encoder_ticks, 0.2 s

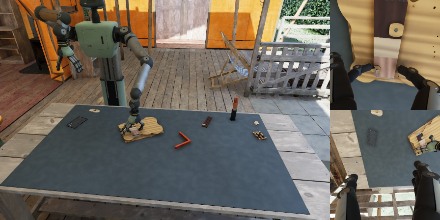R joints 125 3 -112 72 -83 38 64, 573 -14 513, 0 0 -100, 0 100 0, 126, tips 0 -75 145, 23 74 147, 0 74 147, -23 74 147. L joints 58 42 -87 57 -59 -6 41, 563 378 34, 3 -7 -100, -50 87 -7, 55, tips 0 37 134, 23 -99 132, 0 -35 136, -23 -103 129. Torso joints 872. Base. Camera 1810 735 987, -85 -9 -52, -10 99 0
3465,2087,777,2872,1098,2485,2782,126,0,-75,145,23,74,147,0,74,147,-23,74,147,2711,2529,1060,2698,1374,1978,2518,55,0,37,134,23,-99,132,0,-35,136,-23,-103,129,872,0,0,2048

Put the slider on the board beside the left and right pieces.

3466,2087,777,2872,1098,2484,2782,126,0,-75,145,23,74,147,0,74,147,-23,74,147,2720,2545,1067,2726,1358,1971,2529,55,0,37,133,23,-104,128,0,-36,136,-23,-103,129,872,0,0,2048
